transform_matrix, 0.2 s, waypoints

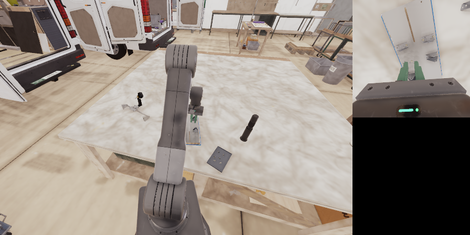R 567 -220 76, -3 1 -100, 38 93 -1, 16. Base. Camera -85 -12 736, 72 -10 -68, -13 -99 0
matrix: -0.926 0.377 -0.033 0.567 0.377 0.926 0.008 -0.220 0.034 -0.005 -0.999 0.076; gripper: 0.016
base: 0.000 0.000 0.000

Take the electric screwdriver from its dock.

matrix: -0.917 0.397 -0.034 0.564 0.397 0.918 0.009 -0.229 0.035 -0.005 -0.999 0.089; gripper: 0.054
